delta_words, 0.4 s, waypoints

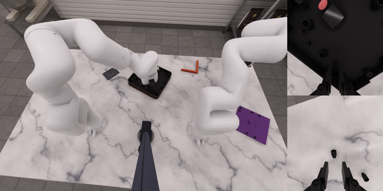R 703 715 585, -1 100 0, 94 1 -34, 32. L 37 713 433, 0 100 0, 97 0 26, 15. Camera 787, 0 90 44, 100 0 0

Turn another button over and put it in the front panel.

R down 14 near 1 tipaway 0 L left 1 down 12 tipaway 0 close 15
